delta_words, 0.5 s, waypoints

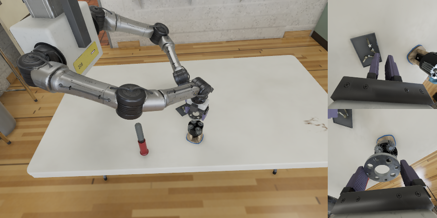R 116 743 683, -4 100 6, 84 7 -54, 80. L 99 841 875, 27 95 -15, 14 -20 -97, 17. Base. Camera 940, -4 72 69, 100 6 0

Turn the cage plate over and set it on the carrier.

R right 8 down 27 away 4 tipnear 4 cw 1 tipright 2 close 12 L right 28 down 53 away 39 tipaway 9 ccw 19 tipleft 10 close 3 B500500500
